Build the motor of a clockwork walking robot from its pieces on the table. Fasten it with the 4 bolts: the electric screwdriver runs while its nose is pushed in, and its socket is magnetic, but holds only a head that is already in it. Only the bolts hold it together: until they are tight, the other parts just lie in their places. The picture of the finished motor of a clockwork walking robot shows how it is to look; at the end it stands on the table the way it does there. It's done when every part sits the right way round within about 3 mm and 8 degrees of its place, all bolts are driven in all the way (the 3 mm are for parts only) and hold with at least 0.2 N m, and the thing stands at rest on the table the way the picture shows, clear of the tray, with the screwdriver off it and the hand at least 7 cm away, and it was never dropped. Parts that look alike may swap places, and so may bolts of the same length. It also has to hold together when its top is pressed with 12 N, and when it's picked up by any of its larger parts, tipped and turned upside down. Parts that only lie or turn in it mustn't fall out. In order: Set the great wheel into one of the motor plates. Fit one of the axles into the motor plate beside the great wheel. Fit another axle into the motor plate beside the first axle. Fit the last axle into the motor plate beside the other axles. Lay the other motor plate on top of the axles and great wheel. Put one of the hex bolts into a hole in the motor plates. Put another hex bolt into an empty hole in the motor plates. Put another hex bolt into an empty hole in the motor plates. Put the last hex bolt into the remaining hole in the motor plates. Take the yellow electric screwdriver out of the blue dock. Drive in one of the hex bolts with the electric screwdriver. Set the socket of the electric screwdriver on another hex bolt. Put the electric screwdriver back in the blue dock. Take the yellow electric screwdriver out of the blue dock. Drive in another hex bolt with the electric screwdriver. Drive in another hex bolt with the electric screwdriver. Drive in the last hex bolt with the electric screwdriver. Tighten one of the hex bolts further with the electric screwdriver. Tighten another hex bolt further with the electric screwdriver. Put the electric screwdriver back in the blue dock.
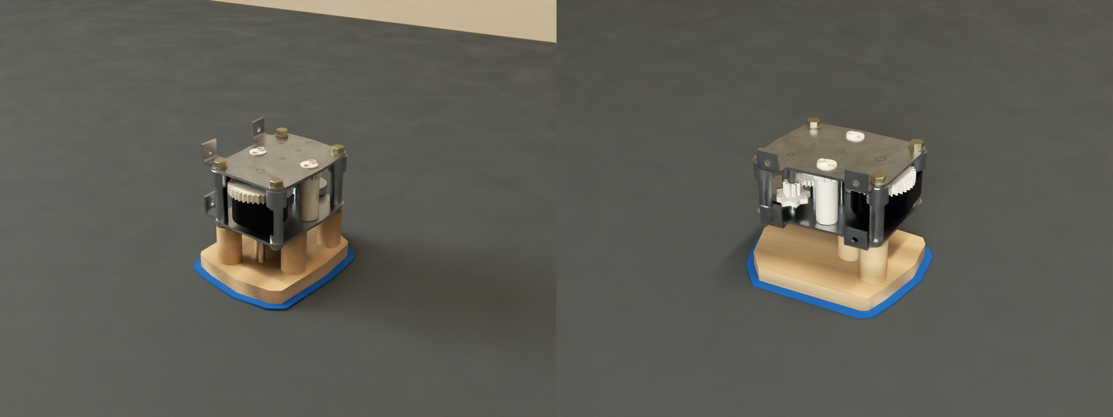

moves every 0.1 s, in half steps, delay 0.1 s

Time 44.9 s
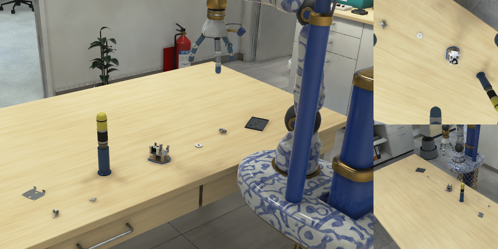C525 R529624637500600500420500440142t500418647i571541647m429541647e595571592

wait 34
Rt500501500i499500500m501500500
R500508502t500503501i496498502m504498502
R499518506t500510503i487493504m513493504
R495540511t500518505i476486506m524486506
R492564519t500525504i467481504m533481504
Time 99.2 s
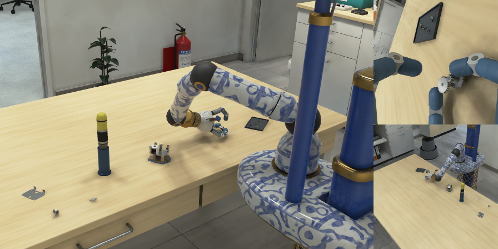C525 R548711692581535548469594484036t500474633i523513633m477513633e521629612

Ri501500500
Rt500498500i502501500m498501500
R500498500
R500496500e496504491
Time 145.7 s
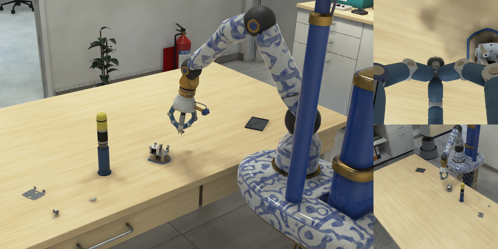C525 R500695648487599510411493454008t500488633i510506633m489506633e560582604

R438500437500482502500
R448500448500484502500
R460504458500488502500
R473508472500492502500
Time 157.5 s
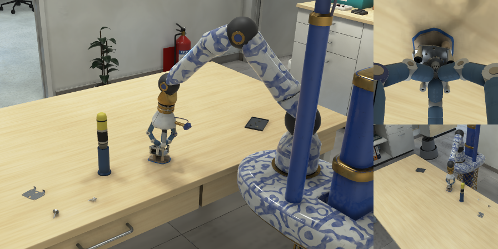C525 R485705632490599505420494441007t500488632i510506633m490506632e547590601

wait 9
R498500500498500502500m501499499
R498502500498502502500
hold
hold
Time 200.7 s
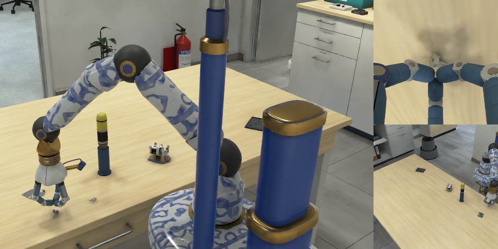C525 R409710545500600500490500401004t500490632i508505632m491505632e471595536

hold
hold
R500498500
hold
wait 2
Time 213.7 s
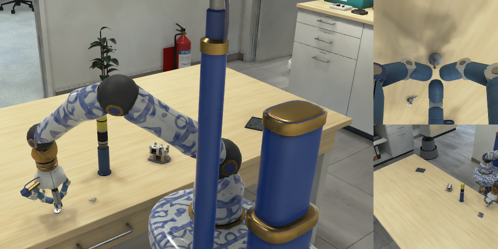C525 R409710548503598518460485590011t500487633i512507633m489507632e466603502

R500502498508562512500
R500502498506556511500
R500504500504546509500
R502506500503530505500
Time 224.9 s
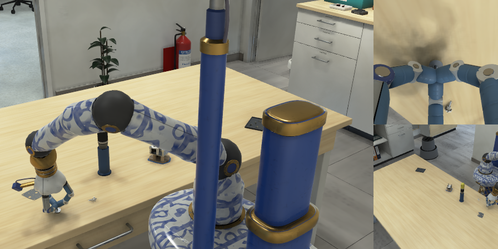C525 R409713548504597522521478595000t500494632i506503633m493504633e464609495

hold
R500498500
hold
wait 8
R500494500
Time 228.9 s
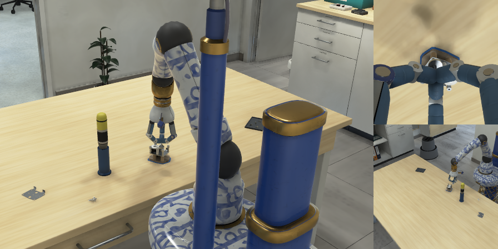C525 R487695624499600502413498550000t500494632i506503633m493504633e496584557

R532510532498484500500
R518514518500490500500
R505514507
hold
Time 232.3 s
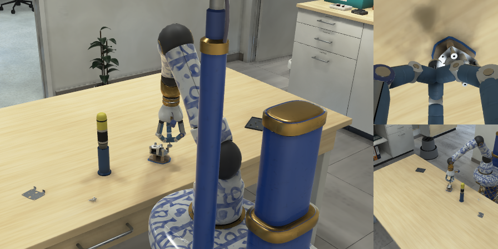C525 R493697629499600501409499540000t500494632i506503633m493504633e497587564

R504464501t500508494
R525466506t500508493
R555480512498500502500m511494492
R578492517497500503500
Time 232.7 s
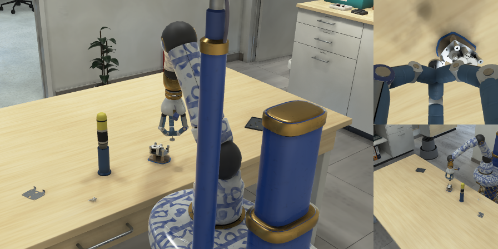C525 R496691630498600501409498540000t500494632i506503633m493504633e500585561

R592498520497500503500
R588508517
R574520516500500502500e518512531
R549534511
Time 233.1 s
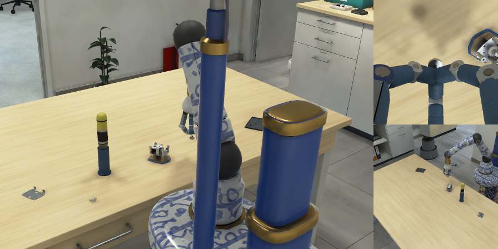C525 R515692634496600499409497540000t500494632i506503633m493504633e507585566

R523544505
R508548502
R500550500500500500500
R500548498
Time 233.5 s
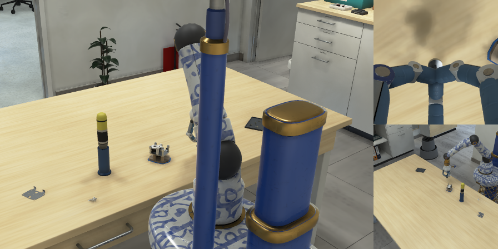C525 R519701635495600499409496540000t500494632i506503633m493504633e508589573

R500544498
R500534500t500509493
R498522500
R498512500
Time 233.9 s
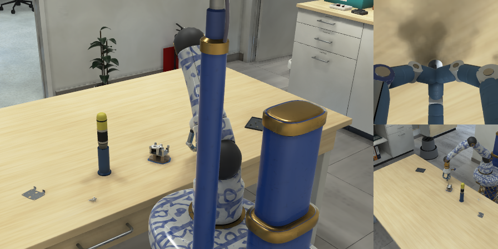C525 R519710635495600498409496541000t500494632i506503633m493504633e508593578

hold
hold
Rm510494492
hold
hold
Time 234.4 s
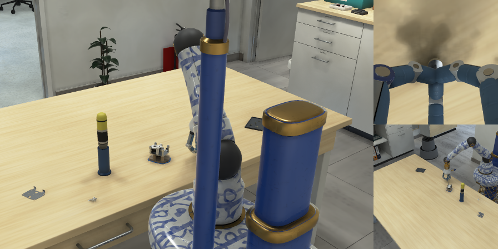C525 R519711635495600499409496541000t500494632i506503633m493504633e508594578

hold
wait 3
R502504500502500500500
R502506498504500501500
R500506498506500501500
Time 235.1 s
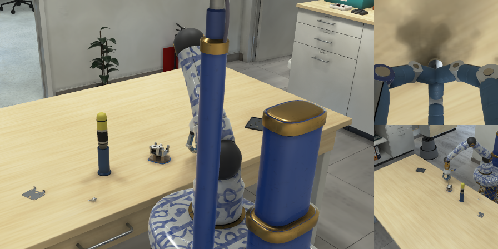C525 R519711635495600499409496540000t500494632i506503633m493504633e508594578

R500506498t500509492
R500504500502500500500
R500502500
hold
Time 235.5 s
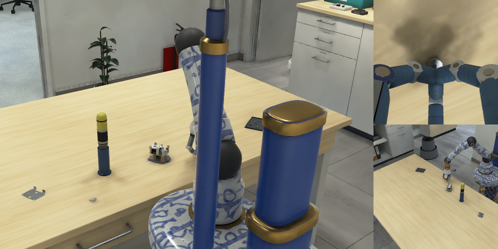C525 R519713635495600502409494540000t500494632i506503632m493504633e508593578

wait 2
Rt500505496i493495493m505497496
Rt500500501i499500500m501500500
Rt500499500i501500500m499500500
Rt500498500i502501500m498501500
Rt500497500i503502500m497501500
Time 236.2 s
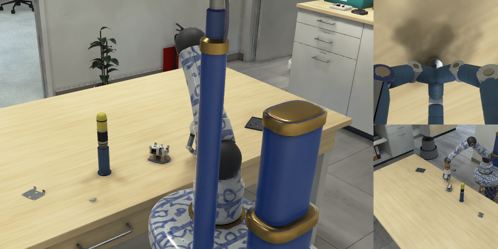C525 R519713635495600502409494540000t500494632i506503633m493504633e508593578

Rt500496500i504502500m497502500
Rt500496500i503502500
hold
hold
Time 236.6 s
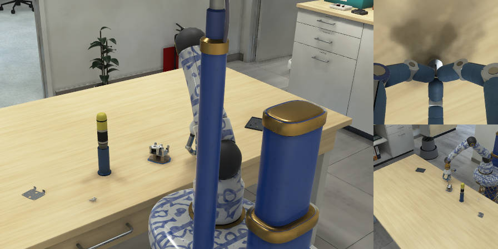C525 R519713635495600502409494540006t500489632i510505633m490506633e508593578

hold
Rt500494501i505503500m495502500
Rt500489501i509506500m491505500
Ri509505500m491505500
Rt500494500
hold
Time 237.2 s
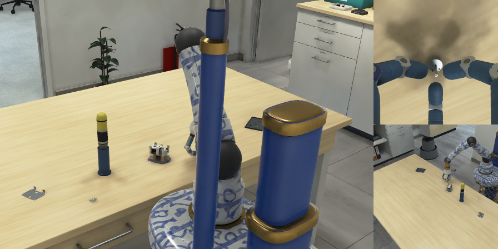C525 R519713635495600502409494540024t500479633i517510633m483510633e508593578

Ri501501500
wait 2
Rt500495500i504502500m496502500
Rt500490501i509505501m491505501
Rt500488505i513508508m487508507
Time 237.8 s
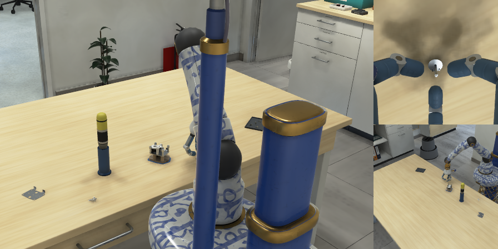C525 R519713635495600502409494540034t500475633i521512633m478512633e508593578

Rt500487509i512507509m489507509
hold
Rt500493505m497502503
Rt500499501
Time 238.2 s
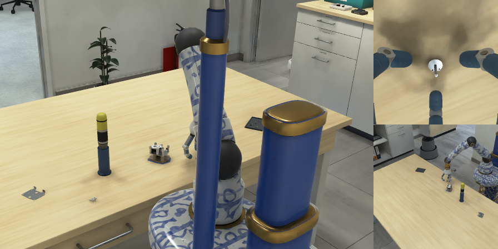C525 R519713635495600502409494540063t500460642i534520641m466520642e508593578

hold
hold
hold
hold
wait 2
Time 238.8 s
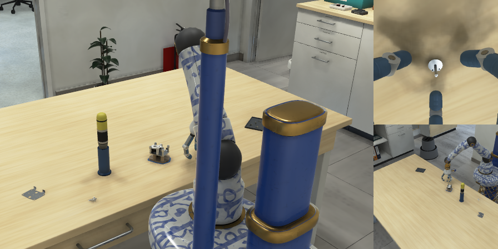C525 R519713635495600502409494540064t500460642i535520642m466520642e508593578

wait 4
R500496500t500503497i496497495m504498495
R500488500t500506493i495497494m504497494
R500478500t500509491i492496491m507496491
R500470500t500510494i490494495m509494495
R500466500i490494497m510494497
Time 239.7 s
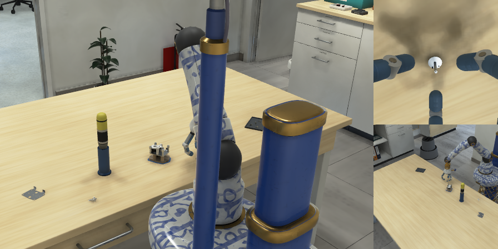C525 R519710635495600502409494540052t500466636i529517636m471517636e509592577

R500470500t500504499i491495499m509495499
R500480500t500502499i495497499m505497499
R500490500t500503500i495497500m505497500
Rt500504500
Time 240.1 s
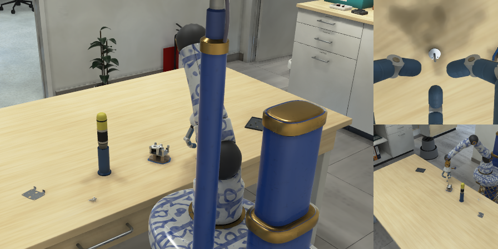C525 R519704635495600502409494540031t500473633i519511633m481511633e509589573

Rt500504500
Rt500506500
Rt500505500
Rt500502499i496498498m504498498
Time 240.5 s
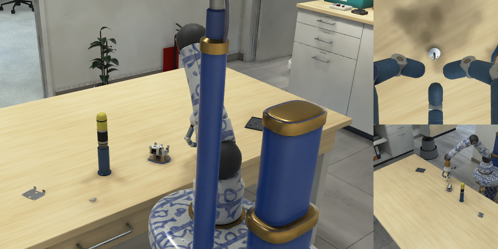C525 R519704635495600502409494540023t500478633i516509633m484509633e509589573

Rt500504497i492496495m508496495
Rt500501500i501500500m500501500
Rm497502501
hold
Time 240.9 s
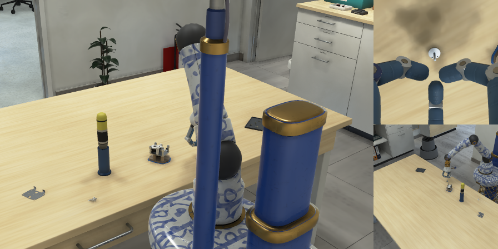C525 R519704635495600502409494540013t500483631i511507630m489507630e509589573

Rm498501501
hold
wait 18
R500502500
R500504502496502501500
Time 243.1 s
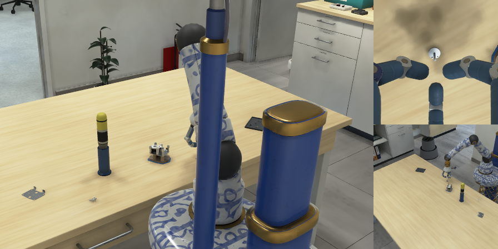C525 R519704635495600502409494540020t500482632i516509632m484509632e509589573

R502510502491502504500t500501500i499500500m501499500
R503516505486502507500t500504498i494497497m506496497
R505520507481502510500t500509495i489494493m511494493e504536540
R505522507479502510500t500513492i483490487m516490487
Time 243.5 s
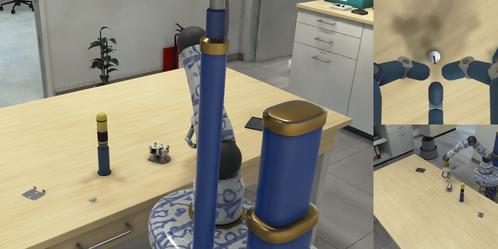C525 R520707635491599494410494542014t500485631i513507631m487507631e510592577

R503522505484502507500t500513492i484491487m516491487
R502518502491502504500t500508496i489494493m510494493
R502512500495502503500t500505499i492496496m508496496
R500506500498500502500t500495505i505504505m494503505
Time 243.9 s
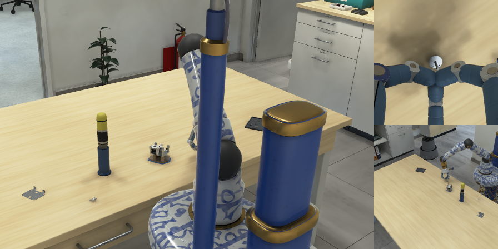C525 R520711636486598484410495544000t500492628i506503628m494503627e511599585

hold
Rm495503504
hold
Rm499501501
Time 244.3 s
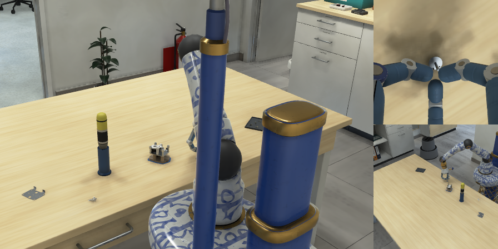C525 R520711636486598483410495544009t500487632i511507632m489506632e511600586

Rt500499500
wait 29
R500504498
R498506498500498500500
R498508498
R498506500500498500500
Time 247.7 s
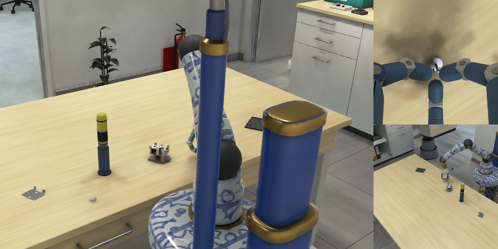C525 R520712636486598483410495544011t500486632i511507632m488507632e511600586

R500502500
hold
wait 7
R500502500
hold
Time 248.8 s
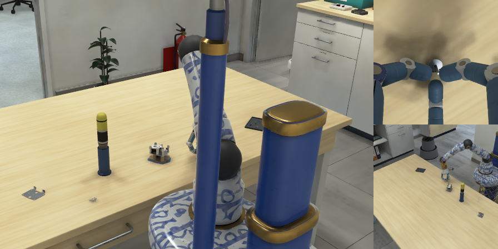C525 R520713636486598483410495543011t500486632i511507632m488507632e511601586

hold
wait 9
R500498498
hold
hold
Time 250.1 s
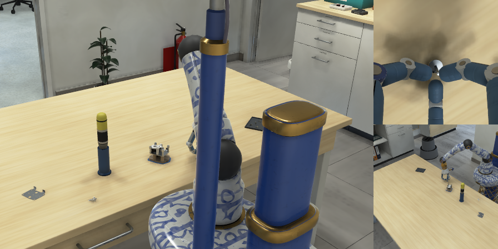C525 R520713635486598483410495543011t500486632i511507632m488507632e511601586

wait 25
Rt500502500i499499501m502499500
Rt500505500i497498501m504498500
Ri496497500
Rt500505500i496497500m504498500
Rt500505500i495497500m504497500
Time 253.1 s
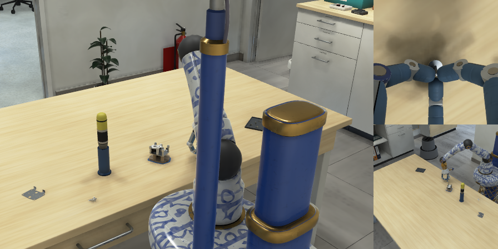C525 R520713635486598483410495543003t500491632i508505633m492505633e511601586

Rt500505500m504497500
Rt500502499i497498498m503498498
Rt500502497i495498495m505497495
Rt500504497i493497495m507496495
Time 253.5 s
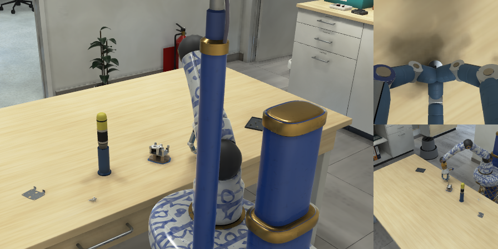C525 R520713636486598483410495543000t500494633i506503633m493504633e511600586

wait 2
Rt500505497i491496494m508496494
Rt500506496m509495493
Ri490495493
Ri489495492m510494492
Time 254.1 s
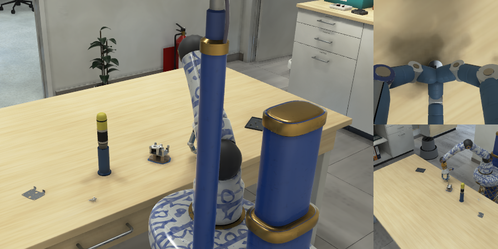C525 R520713636486598483410495543000t500494633i506503633m493504633e511600586

Rt500507495i489494491m511494491
Rt500508495i488494491
Rt500508494i487494490m512493490
R500500500t500509494i486493489m513493490
R500498500i486493488m514492488
R500496500t500509493i485492488
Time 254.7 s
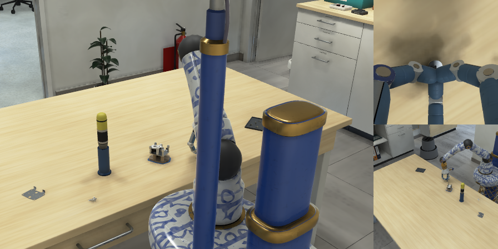C525 R520713636486598483410495543000t500494633i506503633m493504633e511600586

R500496500
hold
hold
hold
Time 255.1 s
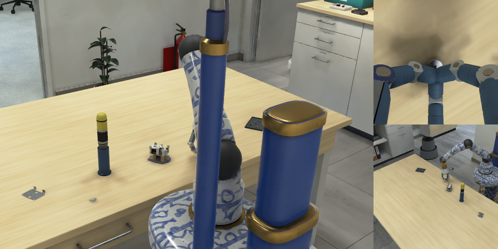C525 R520712636486598483410495543000t500494633i506503634m493504634e511600586

Ri485493487
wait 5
R500498500
R500492500
R500484500
R500472498
R500460498
